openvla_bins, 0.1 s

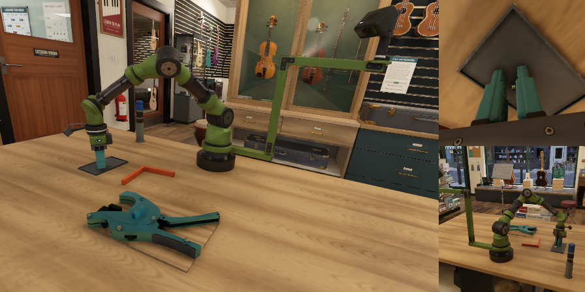R -444 68 841, -5 94 34, -49 -32 81, 16. Camera 388, 9 -94 -31

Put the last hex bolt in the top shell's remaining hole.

128 129 128 128 128 128 44
